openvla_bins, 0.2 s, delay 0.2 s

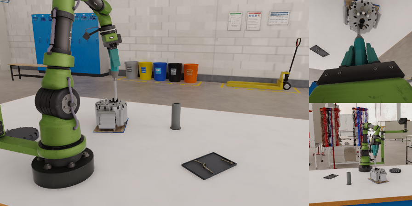R -165 -169 1006, 19 93 33, -34 -25 91, 36. Camera 383, 1 -97 -26

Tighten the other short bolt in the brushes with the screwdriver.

128 128 129 128 128 128 70
